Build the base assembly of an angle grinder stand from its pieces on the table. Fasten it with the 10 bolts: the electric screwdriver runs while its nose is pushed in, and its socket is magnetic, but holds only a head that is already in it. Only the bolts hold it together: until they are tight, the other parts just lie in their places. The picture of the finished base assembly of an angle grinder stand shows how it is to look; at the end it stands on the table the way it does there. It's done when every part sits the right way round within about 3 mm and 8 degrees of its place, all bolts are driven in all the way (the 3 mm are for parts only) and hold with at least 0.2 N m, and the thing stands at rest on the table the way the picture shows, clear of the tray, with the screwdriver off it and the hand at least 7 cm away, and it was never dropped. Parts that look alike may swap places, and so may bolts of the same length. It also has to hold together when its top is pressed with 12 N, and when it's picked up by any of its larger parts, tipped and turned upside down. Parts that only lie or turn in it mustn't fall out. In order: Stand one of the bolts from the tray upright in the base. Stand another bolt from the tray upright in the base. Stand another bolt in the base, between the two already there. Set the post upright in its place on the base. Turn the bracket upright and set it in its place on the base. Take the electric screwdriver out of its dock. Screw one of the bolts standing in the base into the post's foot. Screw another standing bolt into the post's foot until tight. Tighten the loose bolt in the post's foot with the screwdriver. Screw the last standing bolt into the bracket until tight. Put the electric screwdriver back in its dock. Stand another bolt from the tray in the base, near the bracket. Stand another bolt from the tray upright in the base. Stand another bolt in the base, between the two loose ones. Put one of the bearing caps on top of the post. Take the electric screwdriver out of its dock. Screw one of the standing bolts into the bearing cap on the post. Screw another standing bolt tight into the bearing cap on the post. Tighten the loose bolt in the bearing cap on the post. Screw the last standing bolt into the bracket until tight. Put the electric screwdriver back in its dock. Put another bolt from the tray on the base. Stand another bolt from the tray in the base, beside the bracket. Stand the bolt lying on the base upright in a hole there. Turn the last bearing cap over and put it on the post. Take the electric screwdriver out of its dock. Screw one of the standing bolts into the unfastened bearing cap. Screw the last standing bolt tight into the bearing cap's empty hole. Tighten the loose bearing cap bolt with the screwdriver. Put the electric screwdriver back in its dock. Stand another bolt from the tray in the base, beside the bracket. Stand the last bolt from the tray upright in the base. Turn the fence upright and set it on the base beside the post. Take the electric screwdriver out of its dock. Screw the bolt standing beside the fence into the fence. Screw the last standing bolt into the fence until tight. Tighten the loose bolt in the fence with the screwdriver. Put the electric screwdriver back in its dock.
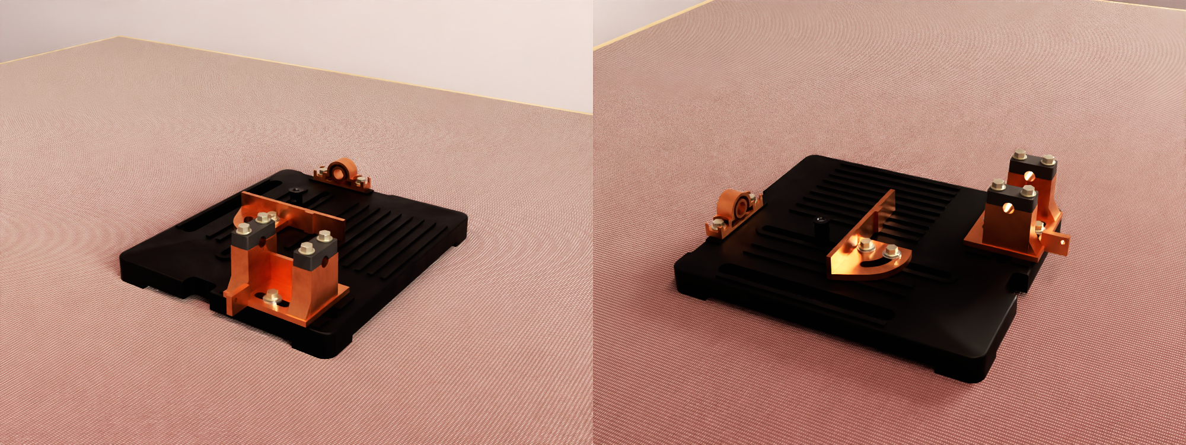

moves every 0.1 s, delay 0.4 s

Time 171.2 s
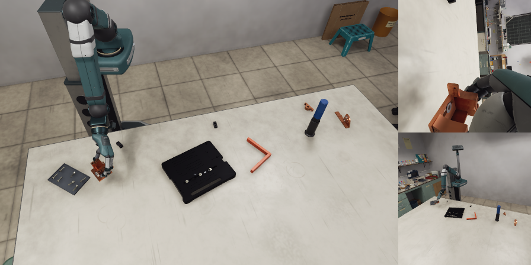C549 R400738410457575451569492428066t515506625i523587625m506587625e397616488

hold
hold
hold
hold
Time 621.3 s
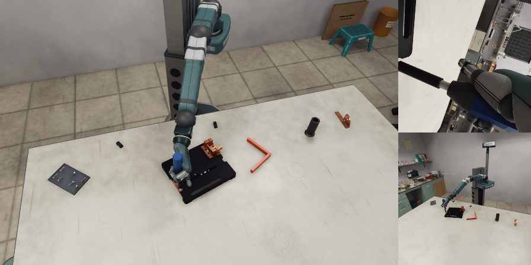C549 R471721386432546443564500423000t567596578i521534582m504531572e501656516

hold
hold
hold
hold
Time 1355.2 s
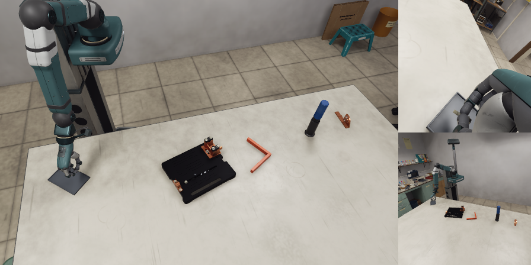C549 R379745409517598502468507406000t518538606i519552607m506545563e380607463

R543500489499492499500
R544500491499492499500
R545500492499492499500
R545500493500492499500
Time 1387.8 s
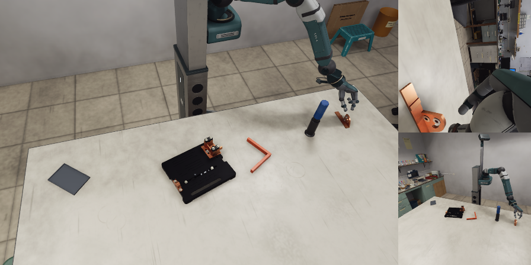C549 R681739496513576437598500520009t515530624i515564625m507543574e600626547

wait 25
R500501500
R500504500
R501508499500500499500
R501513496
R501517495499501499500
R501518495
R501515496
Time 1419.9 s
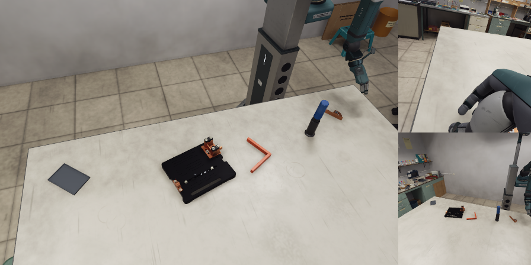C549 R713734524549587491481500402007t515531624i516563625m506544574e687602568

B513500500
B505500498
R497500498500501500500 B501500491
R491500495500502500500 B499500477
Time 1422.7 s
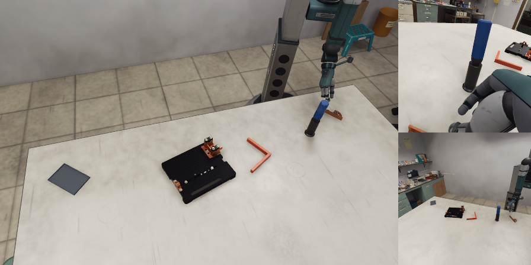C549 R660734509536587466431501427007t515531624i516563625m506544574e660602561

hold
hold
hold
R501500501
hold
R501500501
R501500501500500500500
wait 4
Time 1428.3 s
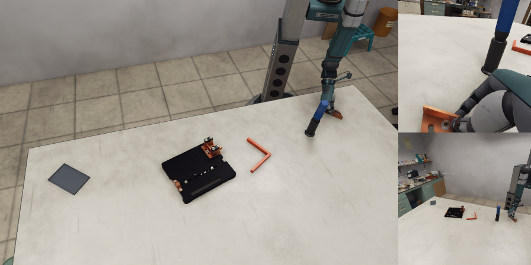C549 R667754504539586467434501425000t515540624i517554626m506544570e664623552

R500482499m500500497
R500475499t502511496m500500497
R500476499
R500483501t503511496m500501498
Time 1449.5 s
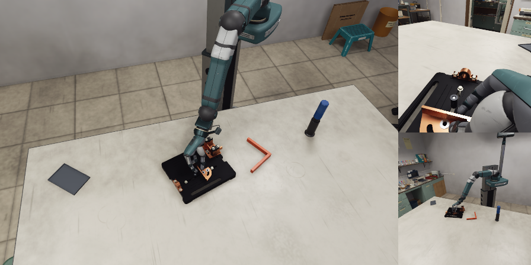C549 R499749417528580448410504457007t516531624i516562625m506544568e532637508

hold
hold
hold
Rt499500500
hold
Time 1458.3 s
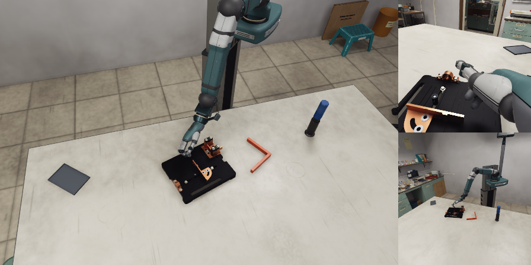C549 R498742430526580446408503461000t565594581i523580606m505583611e530624511

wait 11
R500496500
R500491500
R500481500
R501471500
R500459499
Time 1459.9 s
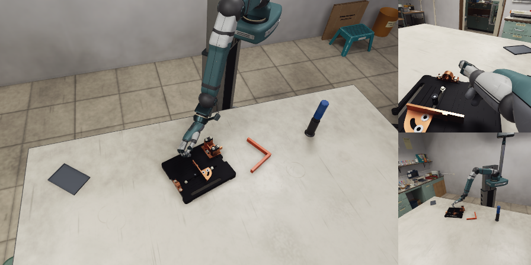C549 R497741430526580446408503461000t564596580i523580605m505584611e530624511

R500452500
R500448500
R500448500
R501449500
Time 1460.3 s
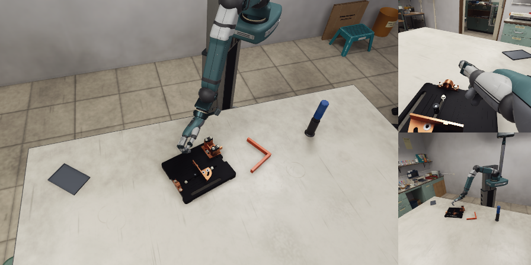C549 R497728429526580446408503461000t564596580i523580605m505584611e531615514

R501449500
R505453499501499500500
R510459498501497502500
R517470496501493504500
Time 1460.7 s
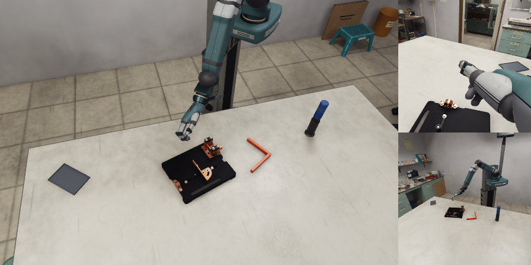C549 R497709430526580446408503461000t564596580i523580605m505584611e535599521

R525480494502490507500
R532490494502487509500
R536495494502486510500
R539498495502485510500
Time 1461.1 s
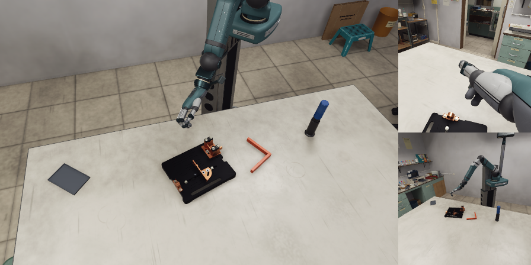C549 R502691429526582449411500455000t564596580i523580605m505584611e539588527

R540500496502485510500
R539500497501485511500
R539499498501485511500
R539499499501485511500
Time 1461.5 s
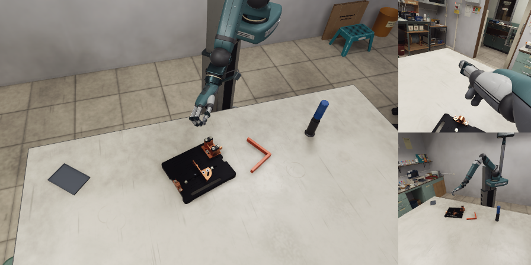C549 R514689427524586455421491440000t564596580i523580605m505584611e545585528

R539499499501485511500
R539499500501485511500
R539499501500485510500
R539499502500485511500
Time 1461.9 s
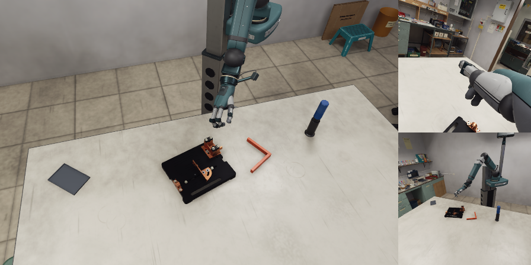C549 R529689427519590461438481424000t564596580i523580605m505584611e551583528

R538499503500485511500
R538500504500485511500
R538501505499486511500
R537501506499486511500
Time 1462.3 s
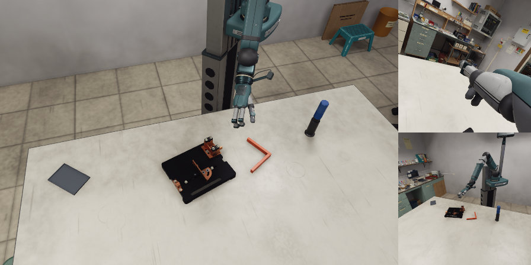C549 R544689427512593465459473413000t564596580i523580605m505584611e557582528

R536501507499486511500
R536501508498486511500
R536501509498486511500
R536500510498486511500
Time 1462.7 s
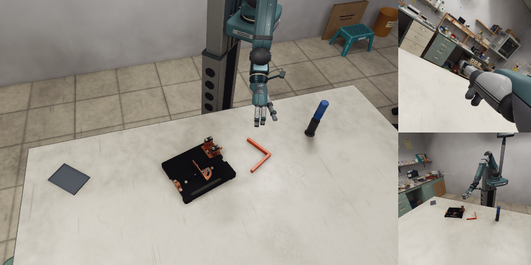C549 R559689429503594466483467407000t564596580i523580605m505584611e563580529

R535501511498486511500
R534500511497486511500
R533501512497486512500
R533500513497486512500
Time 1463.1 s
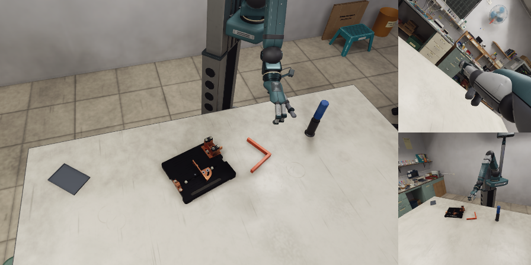C549 R572689433495593464508464407000t564596580i523580605m505584611e569579530

R533499515497486511500
R533499515496486511500
R532500516496486511500
R532502516496486511500
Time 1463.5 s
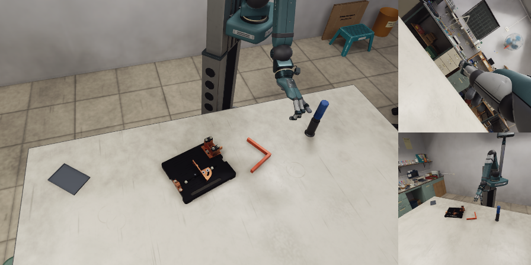C549 R585690438487590458532464413000t564596580i523580605m505584611e574578532

R531501517495486511500
R530501518495487511500
R529501518495487510500
R529501518495487510500
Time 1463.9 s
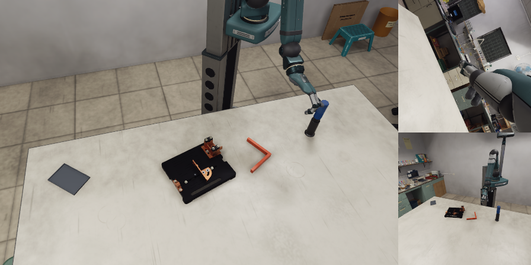C549 R598689444482585450554466423000t564596580i523580605m505584611e579577534

R528501518494487511500
R527501519493487511500
R526501520493487510500
R526501521493487510500
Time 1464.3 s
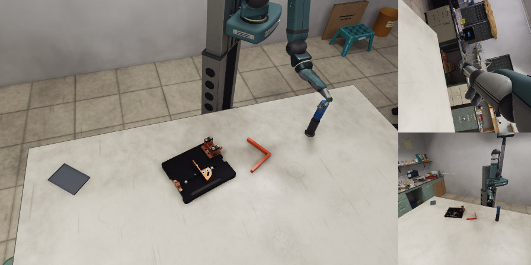C549 R609689450480578440573471438000t564596580i523580605m505584611e584576536

R527502521493487510500
R526502522493487510500
R524502522493487510500
R523502522492487510500
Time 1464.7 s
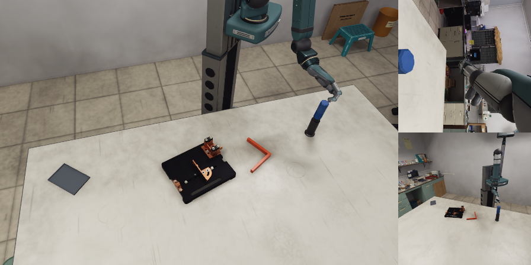C549 R620689458481568429587478455000t564596580i523580605m505584611e589576538

R523502522492488509500
R521503522492488509500
R518506522492489509500
R515513518493491507500
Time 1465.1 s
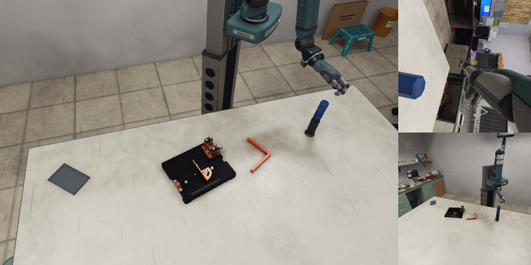C549 R630690466486557419596487474000t564596580i523580605m505584611e594577540

R511523513495493505500
R507536507497496503500
R504545503
R502550501
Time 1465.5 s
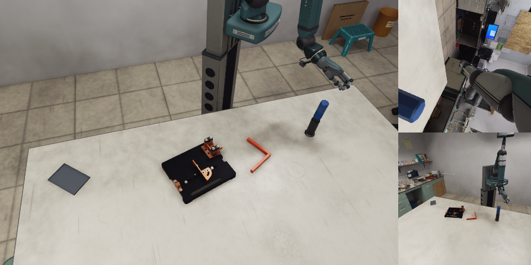C549 R638693475493546411600498491000t564596580i523580605m505584611e600579540

R501551501
R500548501
R500544501
R500535502
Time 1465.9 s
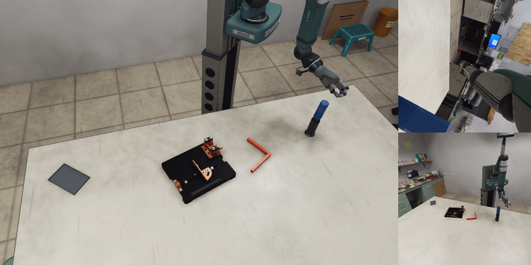C549 R640709476494544410600500494000t564596580i523580605m505584611e609594529

R500523502
R500512501
hold
R500501500
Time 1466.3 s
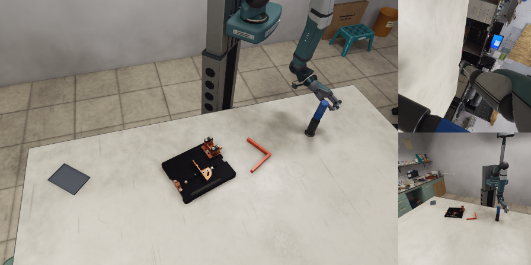C549 R639728476494544410600500494000t564596580i523580605m505584611e615612521

R500500501
hold
hold
hold
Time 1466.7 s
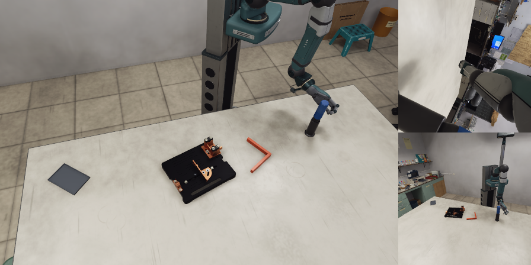C549 R639730476494544410600500494000t564596580i523580605m505584611e615615520

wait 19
R499500499
R496500495500501500500
R492500490500503500500
R487500484500504500500
R483499480500505500500
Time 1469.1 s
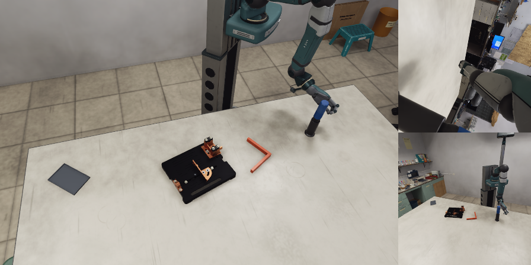C549 R639730476494544410600500494000t564596580i523580605m505584611e615615520

R483499479500506500500
R485499481500505500500
R487499485500504500500
R490499488500503500500
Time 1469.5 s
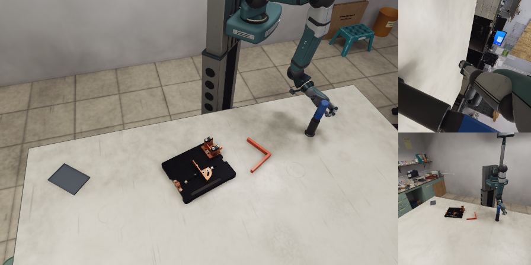C549 R634730471489544411599500488000t564596580i523580605m505584611e612615518

R493500492500502500500
R496500496
hold
hold
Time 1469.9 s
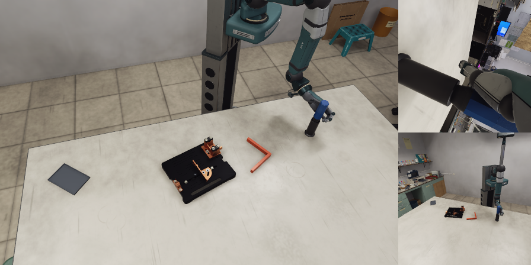C549 R629730464484544412598500482000t564596580i523580605m505584611e608614515

R499500499500500500500
hold
R500500500
Rt501499501
hold
Ri499487493m500485492
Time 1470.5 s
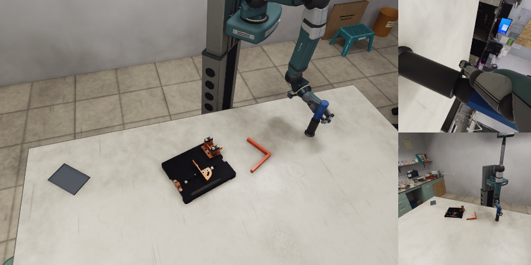C549 R628730463483544412598500481000t564596579i523580605m505584611e607614515

hold
Ri499488492m500486492
Ri500490491m500489490
Ri500501501m500490490
Rm500491489
Rm500493489
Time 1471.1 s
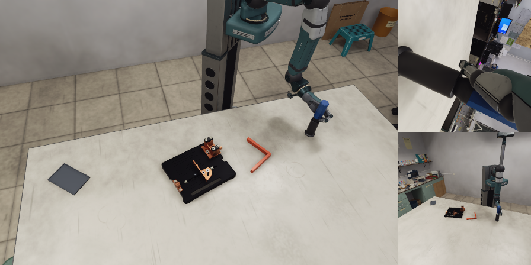C549 R628730463483544412598500481000t564596580i522568598m505569603e607614515

Rm500494489
Ri500497497m500499498
Ri500495497m500498497
Ri500494496m500497496
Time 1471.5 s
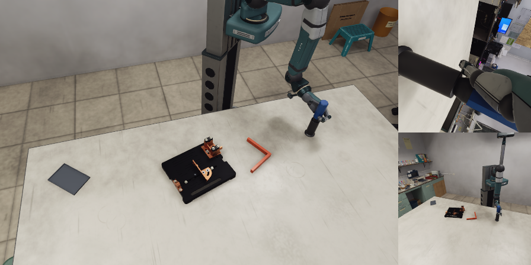C549 R628730463483544412598500481000t564596579i522569599m505559592e607614515

Ri500493494m500497494
Ri500493494m500497493
Ri500493494m500497493
R500500501i500494494m500497494
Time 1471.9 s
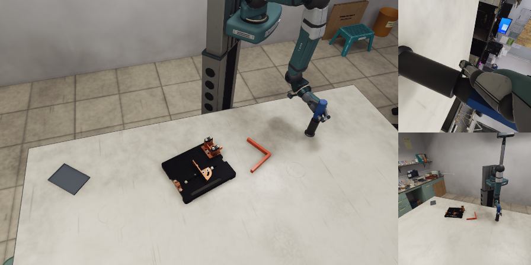C549 R628730463483544412598500481000t564596579i522566598m505556590e607614515

R500501500t500499501m500497494
R501501500i500495494m500497494
R501500500i500495494m500497494
R502500500i500495494m500497493
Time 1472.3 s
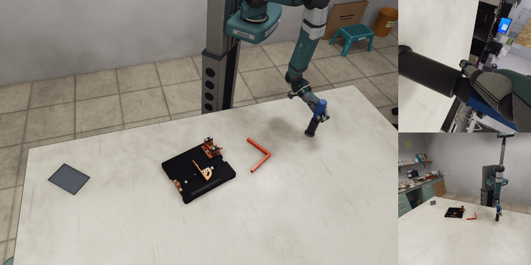C549 R628730462483544412598499481000t564597579i522561595m505552587e607615515

R502500499i500495494
Ri500495494m500498493
R502500499i500495494m500498493
R502500498i500495494m500498493
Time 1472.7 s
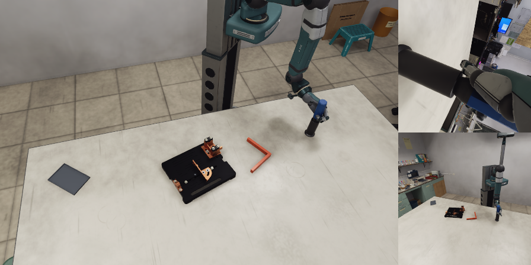C549 R628730462483544412598500481000t563597578i522558595m505549586e607615515

R502500498m500498493
R502499498i500495494m500498493
R502499498i500496493m500498492
R502499498i500496493
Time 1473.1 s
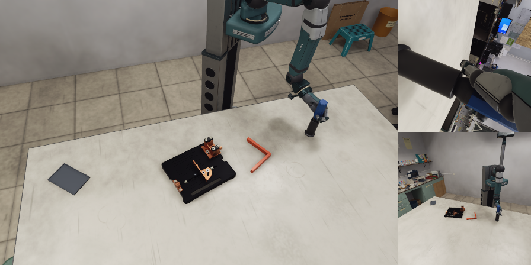C549 R629730462483544412598500481000t563597578i522555593m505546584e607615515

R502500498i500496493m500499492
R503500498500500500500i500496493m500499492
R503500497i500496493m500499492
Ri500496493m500499492
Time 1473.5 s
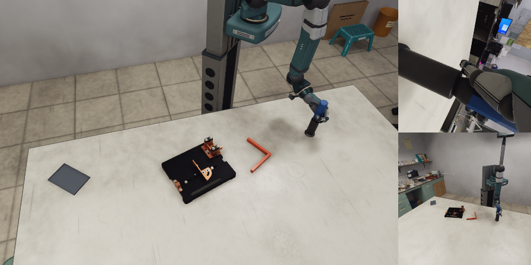C549 R629730461483544412598500481000t564596579i522551592m505543582e607615515

Ri500496493m500499492
Ri500496492m500500491
Rm500500491
Ri500497492m500500491
